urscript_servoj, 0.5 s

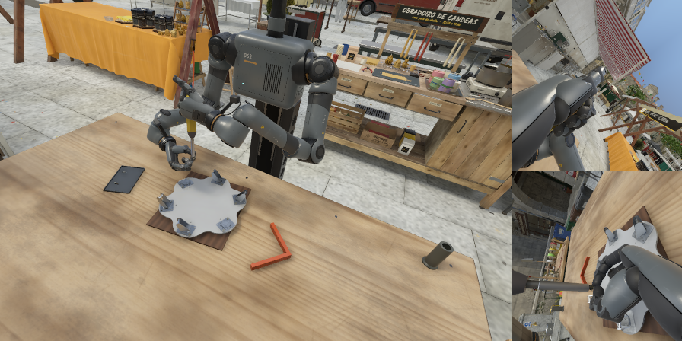R joints -3 13 -2 110 86 -72 47, 479 -65 135, -27 96 11, 84 28 -46, 0, tips 17 40 107, 24 53 108, 6 44 68, -13 42 61. L joints 25 16 -20 113 108 -58 36, 435 -110 369, -69 -71 13, -72 68 -12, 0, tips 69 -94 79, 24 -36 68, 6 -35 67, -12 -32 63. Torso joints 638. Camera 1036 405 690, -72 -30 -63, -46 88 11
servoj([-0.0587, 0.2272, -0.0303, 1.9242, 1.4951, -1.2509, 0.8240]) # right
rq_move(255) # right
set_thumb([0.017, 0.040, 0.107]) # right
set_index([0.024, 0.053, 0.108]) # right
set_middle([0.006, 0.044, 0.068]) # right
set_ring([-0.013, 0.042, 0.061]) # right
servoj([0.4367, 0.2811, -0.3527, 1.9718, 1.8872, -1.0116, 0.6301]) # left
rq_move(255) # left
set_thumb([0.069, -0.094, 0.079]) # left
set_index([0.024, -0.036, 0.068]) # left
set_middle([0.006, -0.035, 0.067]) # left
set_ring([-0.012, -0.032, 0.063]) # left
set_torso([0.638])

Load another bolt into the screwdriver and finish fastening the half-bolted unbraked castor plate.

servoj([-0.0568, 0.2298, -0.0284, 1.9309, 1.5014, -1.2568, 0.8180]) # right
set_thumb([0.018, 0.042, 0.107]) # right
set_index([0.024, 0.049, 0.105]) # right
set_middle([0.006, 0.045, 0.067]) # right
set_ring([-0.014, 0.041, 0.060]) # right
servoj([0.4392, 0.2840, -0.3533, 1.9747, 1.8844, -1.0119, 0.6315]) # left
set_thumb([0.067, -0.095, 0.079]) # left
set_index([0.024, -0.038, 0.064]) # left
set_middle([0.006, -0.038, 0.062]) # left
set_ring([-0.012, -0.036, 0.059]) # left
